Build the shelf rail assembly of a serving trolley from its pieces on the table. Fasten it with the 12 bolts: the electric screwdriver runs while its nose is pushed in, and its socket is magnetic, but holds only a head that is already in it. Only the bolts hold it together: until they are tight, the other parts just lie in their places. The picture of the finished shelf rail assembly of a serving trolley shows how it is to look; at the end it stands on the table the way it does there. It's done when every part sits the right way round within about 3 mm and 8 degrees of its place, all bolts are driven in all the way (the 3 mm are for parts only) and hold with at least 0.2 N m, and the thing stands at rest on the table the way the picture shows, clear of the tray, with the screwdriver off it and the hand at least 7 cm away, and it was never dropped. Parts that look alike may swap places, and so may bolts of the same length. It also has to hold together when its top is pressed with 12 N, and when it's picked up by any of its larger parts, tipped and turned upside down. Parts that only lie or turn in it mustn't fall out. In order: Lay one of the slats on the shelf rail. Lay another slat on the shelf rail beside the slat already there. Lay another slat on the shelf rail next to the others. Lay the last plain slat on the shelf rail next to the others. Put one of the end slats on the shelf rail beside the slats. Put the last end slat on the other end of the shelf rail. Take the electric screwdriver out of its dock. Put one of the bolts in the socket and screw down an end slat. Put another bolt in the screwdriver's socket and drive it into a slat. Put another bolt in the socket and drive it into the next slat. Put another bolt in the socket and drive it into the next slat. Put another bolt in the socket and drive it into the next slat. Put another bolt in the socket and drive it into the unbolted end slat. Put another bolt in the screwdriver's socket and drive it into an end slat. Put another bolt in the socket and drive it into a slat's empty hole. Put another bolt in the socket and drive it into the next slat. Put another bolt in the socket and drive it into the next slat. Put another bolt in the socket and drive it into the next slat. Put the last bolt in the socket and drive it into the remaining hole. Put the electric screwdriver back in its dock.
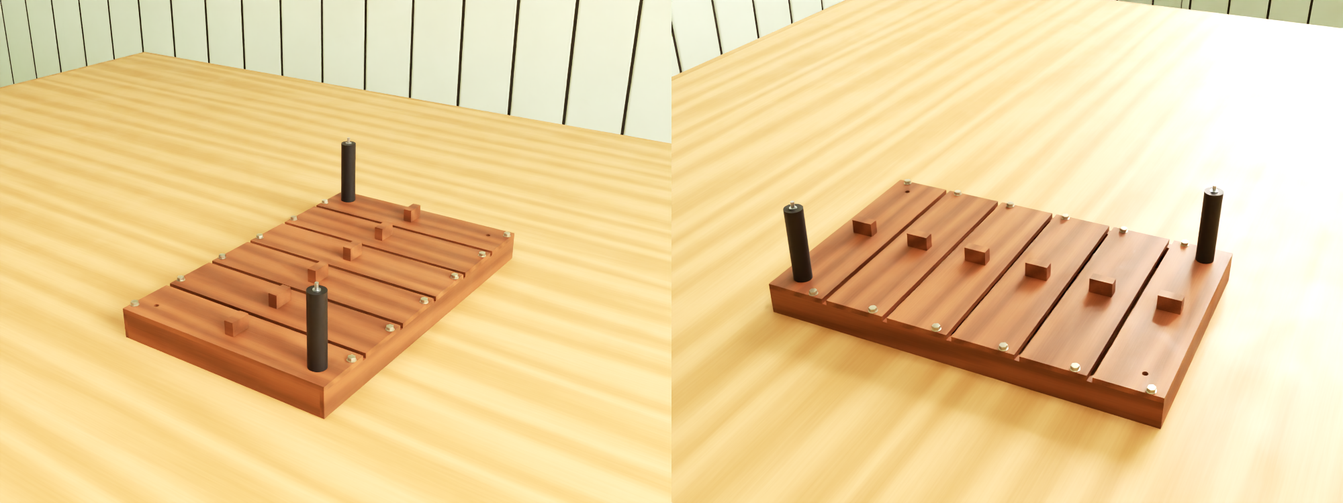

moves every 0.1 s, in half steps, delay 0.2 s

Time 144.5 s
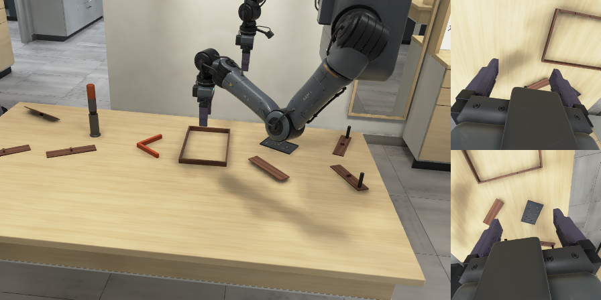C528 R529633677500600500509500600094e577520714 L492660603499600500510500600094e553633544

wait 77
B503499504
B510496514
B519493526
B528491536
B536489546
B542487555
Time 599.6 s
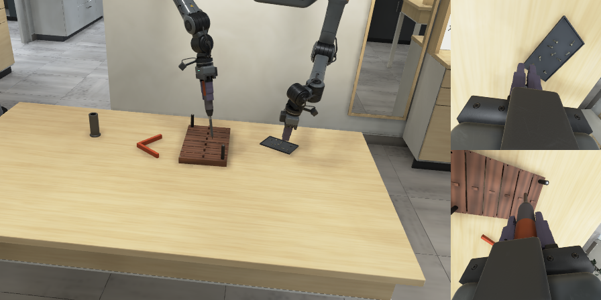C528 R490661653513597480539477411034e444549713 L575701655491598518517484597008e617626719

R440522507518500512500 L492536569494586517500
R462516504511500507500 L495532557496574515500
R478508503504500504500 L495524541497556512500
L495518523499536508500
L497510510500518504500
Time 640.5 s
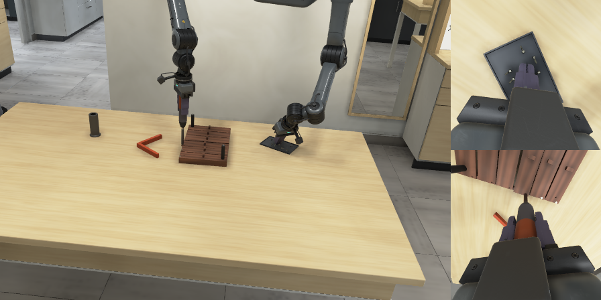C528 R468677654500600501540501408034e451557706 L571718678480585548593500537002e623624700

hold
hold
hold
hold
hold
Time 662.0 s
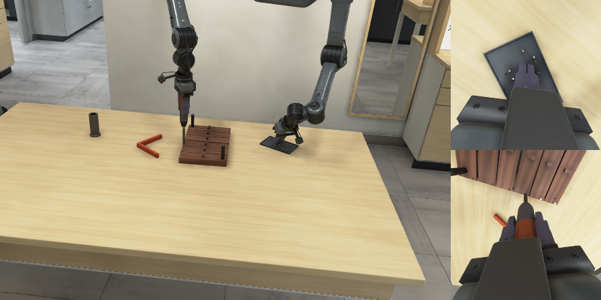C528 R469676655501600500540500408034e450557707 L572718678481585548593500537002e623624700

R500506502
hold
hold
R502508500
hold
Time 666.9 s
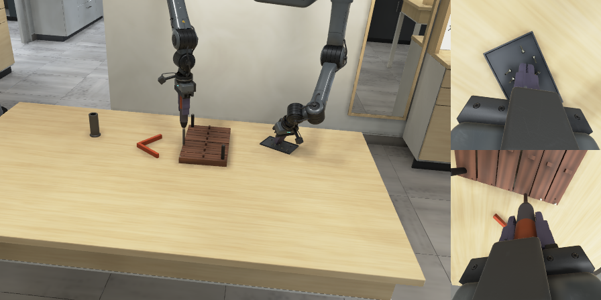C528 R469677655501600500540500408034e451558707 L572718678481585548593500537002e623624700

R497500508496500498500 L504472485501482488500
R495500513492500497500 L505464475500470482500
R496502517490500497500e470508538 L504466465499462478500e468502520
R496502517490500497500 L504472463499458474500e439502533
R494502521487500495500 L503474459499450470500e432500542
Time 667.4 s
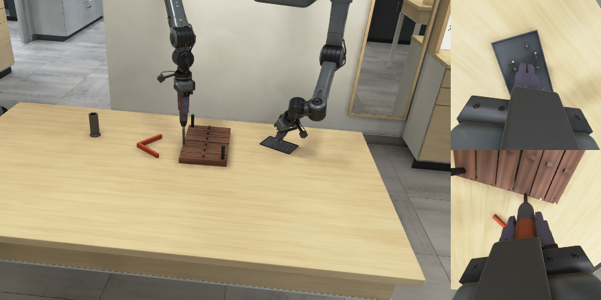C528 R468676657502600495540494409034e447557711 L573711673481587545585491552002e622624702

R493504527481500494500 L508476447498434464500e445496545
R492508531477500493500 L512476434497420458500
R490510533477500493500 L516478430495412458500
R490508531479500492500 L515478424492412463500
R491508527481500494500 L513480426490410467500
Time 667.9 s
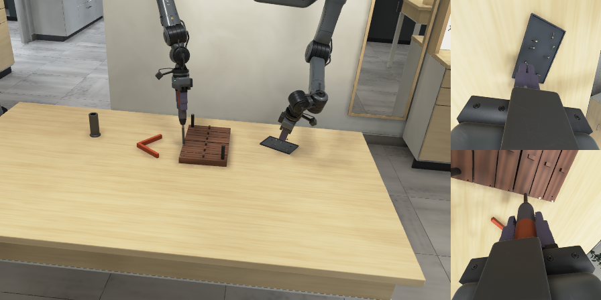C528 R466677664508597475540474412034e437558727 L575704659487593534532472590002e609624711

R492506519487500495500 L512484426490410469500
R495500511494500497500 L512486426489410473500
R500490504498500498500 L510486426487408475500
R508476499498500498500 L508486431486408480500
R521464491496498496500 L510486428484408482500
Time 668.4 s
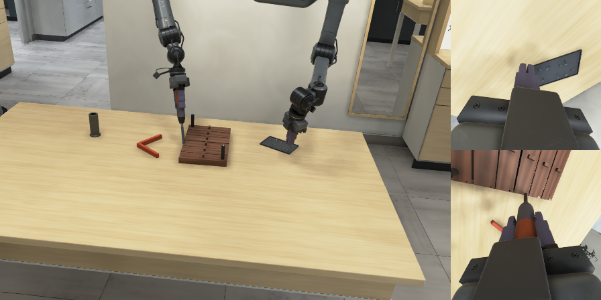C528 R464679670513592462538460416034e431560742 L579699638494598517444483581002e614625708

R542456483493498491500 L510486428482408486500
R563456474492496487500 L512486428480408488500
R581466472490494485500e504500483 L514488428479406490500
R593474469488494481500 L512490432479412494500
R597480469488492479500 L509490441482424498500
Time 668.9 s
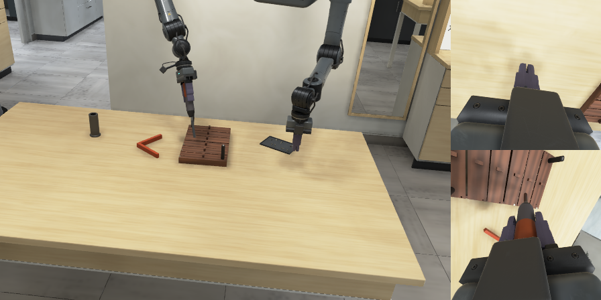C528 R476669666521588458537453420034e430558744 L581695619502600499400502506002e619624700

R597486467488492479500 L507492453484438500500
R599492464488494481500e522530461 L504496467488458499500
R598498462486494482500 L504498479494476501500
R598500462486494482500 L501500492498490500500
R599500464488494479500e535542458
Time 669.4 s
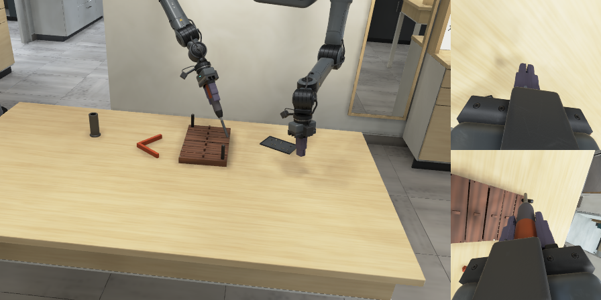C528 R503665656539577450532438428034e434563735 L583693606508599488414501449002e618622692

R598502462488492479500
R600504460488492481500
R604506460488494481500
R600506460488494481500e558550459
R588506463488494483500
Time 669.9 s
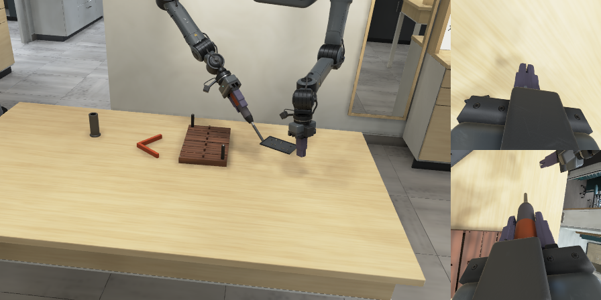C528 R531667646556562445523425438034e445576724 L583693605508599487415500447002e618621691

R571504470490496487500 L500498500
R548504480493498491500
R527504489495498495500
R509500493
hold
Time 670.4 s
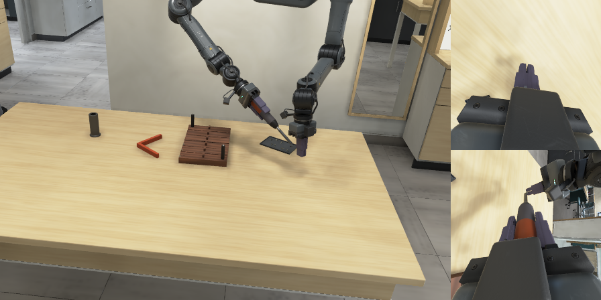C528 R551669638565550443516418446034e459587716 L584693605508599487415500447002e618622691

hold
hold
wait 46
R500500500
R502502496
R505504491
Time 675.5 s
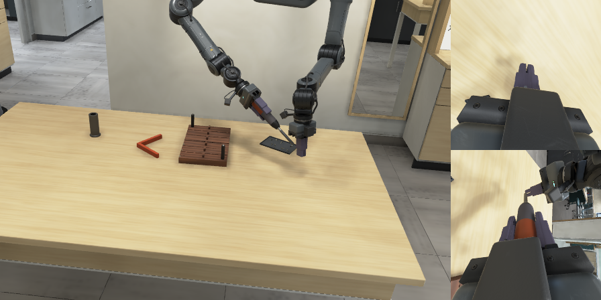C528 R552669637566550443516417446034e460588715 L584693605508599487415500447002e618622691

R509508487
R512512482
R512514480
R510512481
R508508485
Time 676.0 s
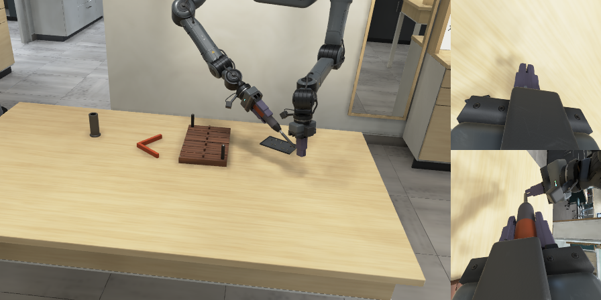C528 R554671635566550443515417446034e463590714 L584693605508599487415500447002e618622691

R505504489 L500498500
R503502494
hold
R502500500
hold
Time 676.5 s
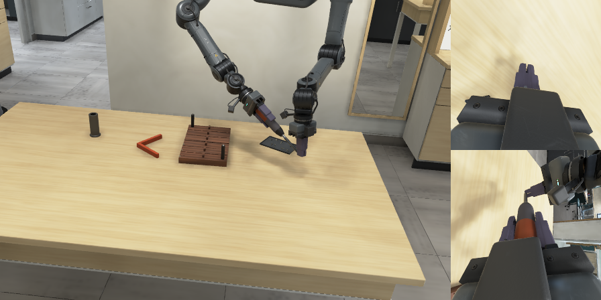C528 R556673631566549443515417446034e467592712 L584693605508599487415500447002e618622691

R504500500
R504500502498502500500
R511498511496508504500e502502502 L496498500
R518498518500518502500
R522498520514534486500
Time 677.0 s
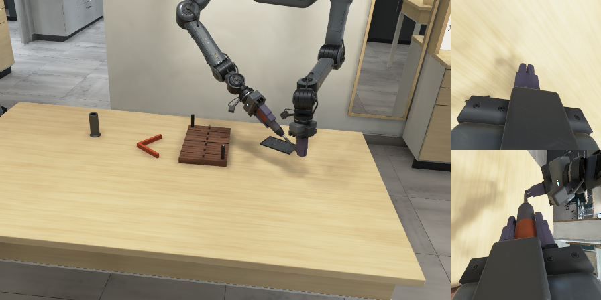C528 R556673631565549442515417446034e468592712 L584693605508599487415500447002e618622691

R525498521529548468500
R524498517532552460500
R520498512531550454500
R513498505532544450500e516532532
R504498500534538448500
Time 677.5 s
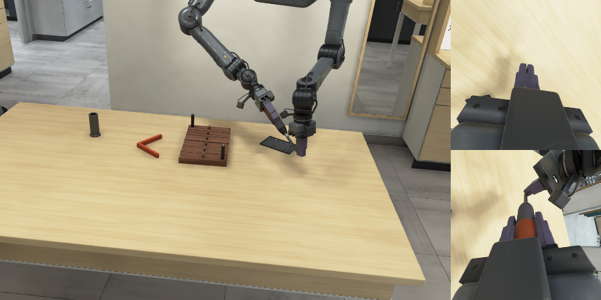C528 R562673636550551429480428434034e470601720 L584693605508599488415501447001e618621691

R502498498534536446500
R502500500532536446500
R504500502532536446500
R502500500530532450500
R502498500519518470500
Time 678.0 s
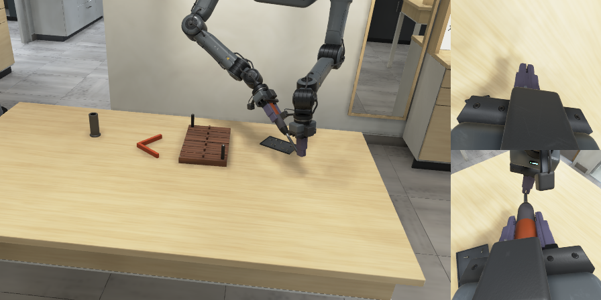C528 R564673637546551427428475436034e474609729 L584693605508599487415500447001e618621691

R502498500
hold
hold
hold
hold
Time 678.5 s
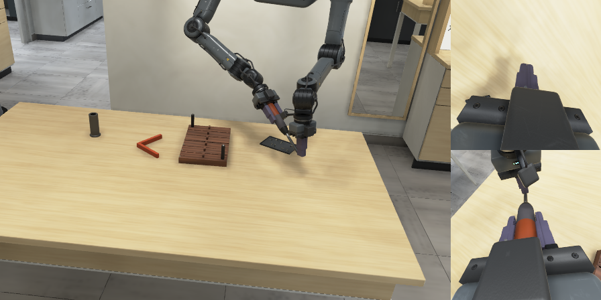C528 R564673637546551428415502447034e476612734 L584693605508599487415500447000e618621691

L498502500500498502514
L498502500500500502512
L498500500500500500500
hold
hold
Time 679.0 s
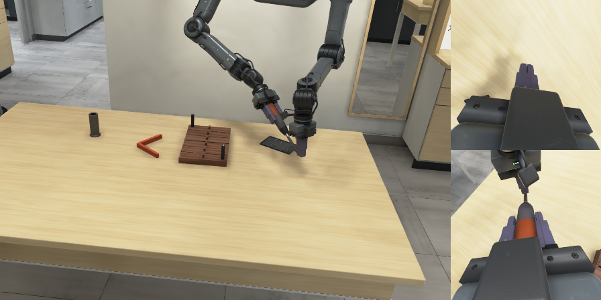C528 R564673637546551428415502447034e476612734 L584693605508599487415500447001e618621691

hold
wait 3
R496496502
R493492509
R492488515
R490484519e479492509
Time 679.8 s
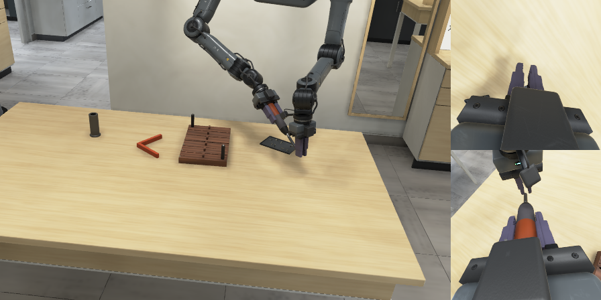C528 R564673637547551428416502446034e476612734 L583693605508599487416500446012e618621691

R490486517
R491488511
hold
hold
hold
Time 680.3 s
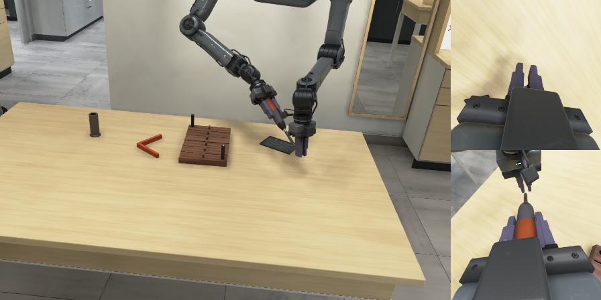C528 R561669641547551428416502446034e471610737 L583693605508599487416500446012e618621691

hold
hold
hold
R500496500
hold
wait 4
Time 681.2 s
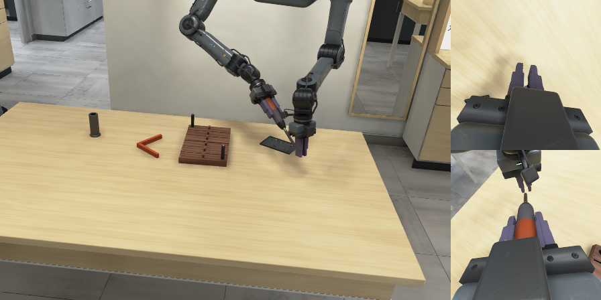C528 R561669642547551428416502446034e471610737 L583693605508599487416500446012e618621691

hold
hold
hold
hold
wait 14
R498498500
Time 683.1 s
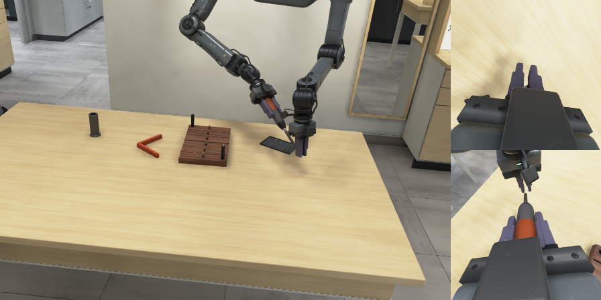C528 R561669642547551428416502446034e471610737 L583693605508599487416500446012e618621691

R488496503502500502500
R473490509506500503500
R450482518511500509500 L499500508500504500500
R428476524518500512500 L497500523500510500497
R409472529524500513500e431450510 L495502545500518500506
R397470530526500515500 L491504561500524502500
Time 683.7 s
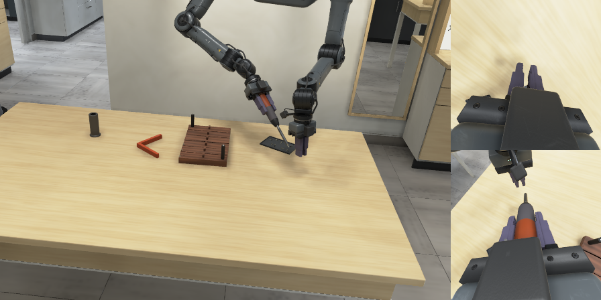C528 R553667645544558432416502446034e465608738 L583693606508599487414500448012e618621692

R395472528526500517500 L489506578500530502500
R395476528528500519500 L490508590500534500500
R397482528528500519500e458444489 L491512592498538500500
R399486528528500519500 L488514590498538502500
R398494526528502519500 L488518590498536502500
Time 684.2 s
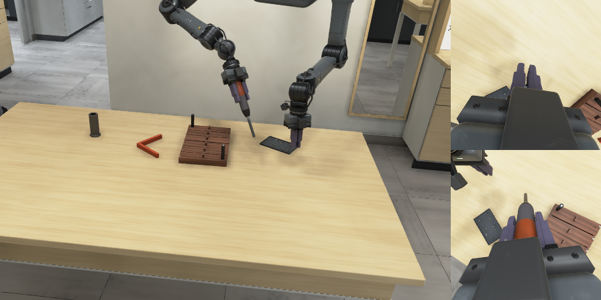C528 R525660653533580450415502447034e448593740 L581695627503599485404499473008e626625707

R396502526528502519500 L491522592498536500500
R398510524528500519500 L491528592498538500500
R398516524528500519500 L489530592498538500500
R398524524528500517500e495474478 L487536592496536500500
R400530524528500517500 L488542590496536500500
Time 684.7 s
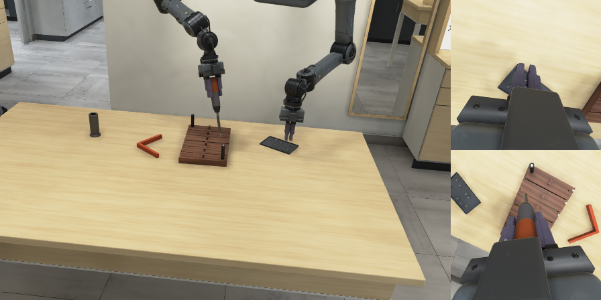C528 R497660660517595474415501447034e442582737 L578701653497598483401498510008e640625723

R412528520524500517500 L493542579496532500500
R429526516520500516500 L496538565496526500500
R449518512515500510500e507492477 L498528549498520500500
R466510506511502507500 L495518529500512500500
R482504502 L495508513
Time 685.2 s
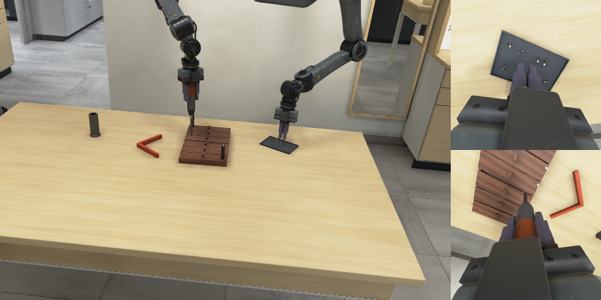C528 R474668666503600497415501447034e442578731 L576711674491598481408500539008e651621725

hold
L500500500500500500500
L500500500
hold
hold
hold
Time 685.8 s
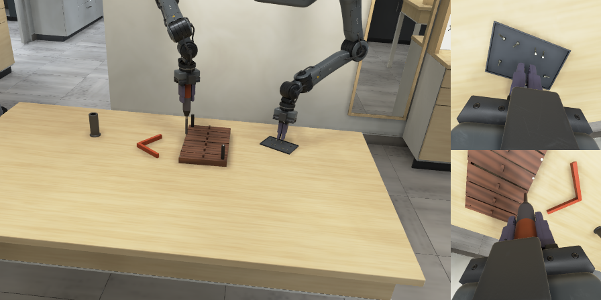C528 R471669666501600500415501448034e443577729 L575713677491598481409500542008e652621725

hold
hold
hold
hold
hold
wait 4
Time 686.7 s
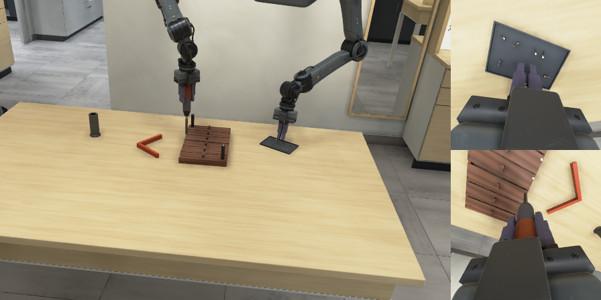C528 R471669666501600500415501448034e442577729 L575713677491598481409500542008e652621725

hold
hold
hold
hold
hold
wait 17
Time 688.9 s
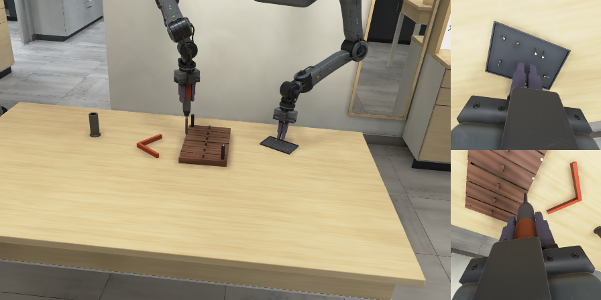C528 R471669666501600500415501448034e443577729 L575713677491598481409500542008e652621725

hold
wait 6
R498500500
R496504502
R497508506
R497510506e498498500
